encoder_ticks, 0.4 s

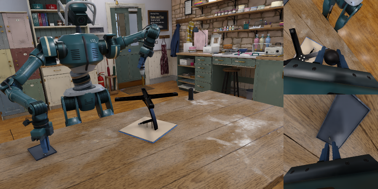R joints 38 46 -52 78 -122 80 146, 478 -339 34, 0 -1 -100, -84 54 0, 10. L joints 127 61 -125 104 -49 91 75, 368 272 352, -34 -28 -90, -63 78 0, 34. Torso joints 460. Base. Camera 1445 -339 515, -84 47 -27, 50 86 -6
2485,2567,1455,2937,656,2961,3712,10,3489,2743,627,3235,1487,3083,2898,34,460,0,0,2048

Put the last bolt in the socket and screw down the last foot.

2482,2566,1455,2933,653,2953,3710,10,3490,2743,628,3234,1488,3084,2898,0,460,0,0,2048
